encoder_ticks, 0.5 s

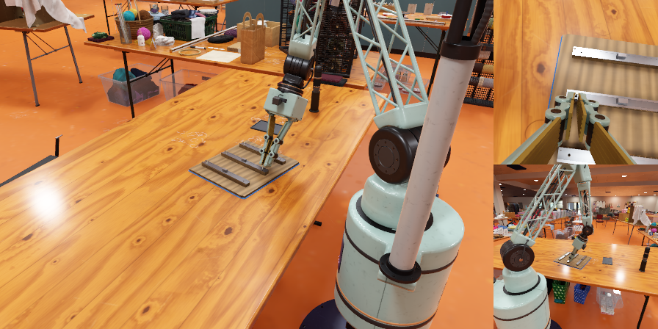R joints 38 32 137 50 35 -160, 475 -159 53, 11 46 -88, 97 -25 -1, 6. Torso joints 5. Base. Camera -7 943 728, 39 -77 -50, -89 -46 1
2476,2408,3605,2615,2443,229,6,5,0,0,2048

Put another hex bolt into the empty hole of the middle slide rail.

2476,2412,3607,2624,2438,219,0,5,0,0,2048
